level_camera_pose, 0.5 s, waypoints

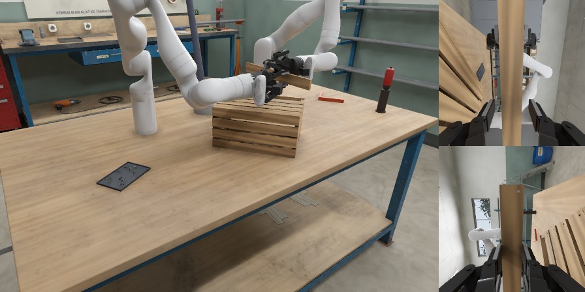R 205 259 1027, 82 0 58, -1 100 1, 32. L 181 258 1143, -82 0 -58, 0 -100 0, 55. Camera 534, 0 44 90, 100 0 0
R551565507582500558499600501032 L545565536418500442500400500055

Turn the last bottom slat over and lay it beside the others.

R550565506582500558499600501023 L547565537418500442500400500056
